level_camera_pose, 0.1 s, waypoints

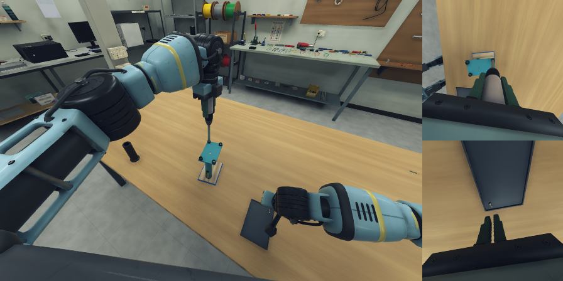R 238 552 220, 16 93 34, -91 0 42, 7. L -9 295 469, 0 100 0, 59 0 81, 32. Base. Camera 601, 0 69 72, 100 0 0
R560638305516593534409500542007 L498574367500600500559500581032 B500500500

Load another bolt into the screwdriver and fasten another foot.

R560638305516593534409500542008 L498575367500600500558500581022
